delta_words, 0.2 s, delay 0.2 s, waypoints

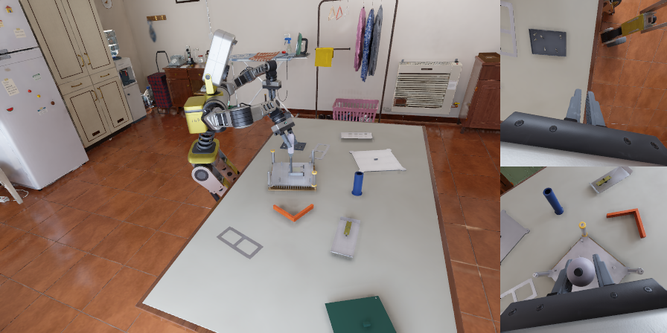R 146 657 1266, 40 82 -41, -71 0 -70, 35. L 86 600 1790, -1 100 0, -86 -1 51, 11. Base. Camera 873, -5 52 85, 100 9 0

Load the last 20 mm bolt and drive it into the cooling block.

R down 6 tipaway 0 close 20 L right 1 near 1 tipnear 1 B500500500
